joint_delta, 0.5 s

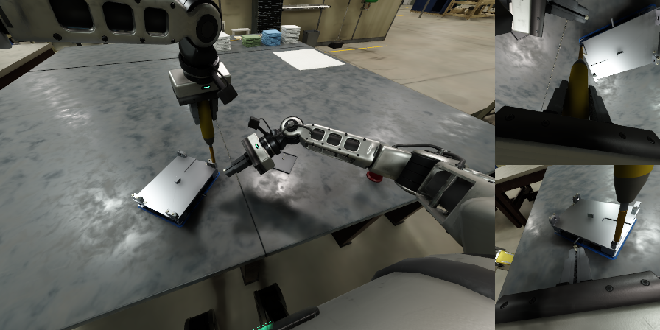R joints 46 47 -59 94 -62 56 -71, 444 -78 84, -1 88 -47, 100 1 -1, 2. L joints 115 -1 -110 72 102 -77 80, 519 -43 224, 30 6 -95, -18 98 0, 34. Torso joints 347. Base. Head -18 47. Camera 117 -25 460, 65 -21 -73, -31 -95 0

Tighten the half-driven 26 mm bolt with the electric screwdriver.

R498499500499500499497498 L511506499490512495482466 T502 B500500500 E500500
